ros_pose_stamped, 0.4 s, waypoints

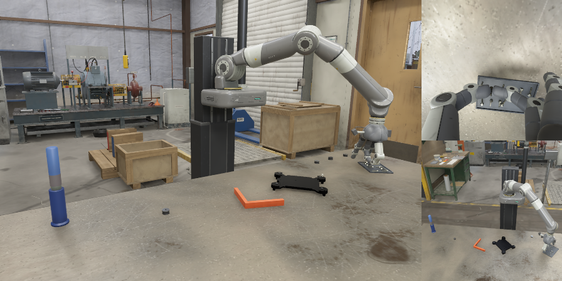R 596 387 33, 0 -4 -100, -84 55 -2, 2, tips 0 -14 158, 30 111 168, 0 11 160, -30 111 167. Base. Camera 1342 -880 426, -84 50 -22, 51 86 0
pose: {position: {x: 0.5963, y: 0.3871, z: 0.0331}, orientation: {x: 0.475, y: -0.880, z: 0.016, w: 0.009}}
gripper: {position: 0.0019}
thumb: {thumb_x: 0.0000, thumb_y: -0.0141, thumb_z: 0.1575}
index: {index_x: 0.0303, index_y: 0.1108, index_z: 0.1676}
middle: {middle_x: 0.0000, middle_y: 0.0111, middle_z: 0.1597}
ring: {ring_x: -0.0303, ring_y: 0.1108, ring_z: 0.1675}
base: {forward: 0.0000, left: 0.0000, turn_left: 0.000}

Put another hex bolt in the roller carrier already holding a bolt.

pose: {position: {x: 0.5994, y: 0.3096, z: 0.0704}, orientation: {x: 0.574, y: -0.802, z: 0.096, w: 0.135}}
gripper: {position: 0.0000}
thumb: {thumb_x: 0.0000, thumb_y: -0.0121, thumb_z: 0.1565}
index: {index_x: 0.0303, index_y: 0.1059, index_z: 0.1702}
middle: {middle_x: 0.0000, middle_y: 0.0087, middle_z: 0.1585}
ring: {ring_x: -0.0303, ring_y: 0.1059, ring_z: 0.1710}
